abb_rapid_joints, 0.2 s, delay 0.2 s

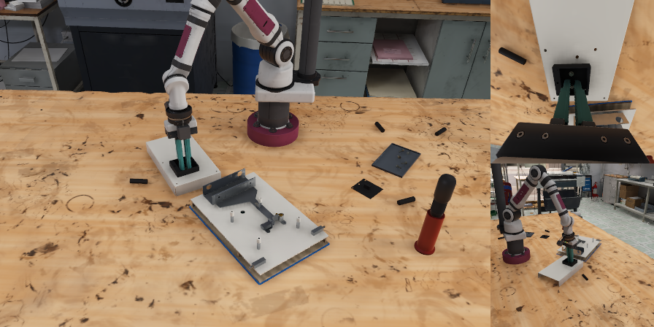R joints 48 33 118 7 31 -93, 260 -251 53, 12 4 -99, -40 92 -1, 8. Camera 1276 -46 815, -80 -3 -60, -4 100 0
MoveAbsJ [48.5,33.1,118.3,6.9,31.0,-93.2], vmax, fine, tool0;
g_MoveTo 8.1;

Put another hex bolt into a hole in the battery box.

MoveAbsJ [48.6,33.3,118.3,7.6,30.9,-93.9], vmax, fine, tool0;
g_MoveTo 23.1;
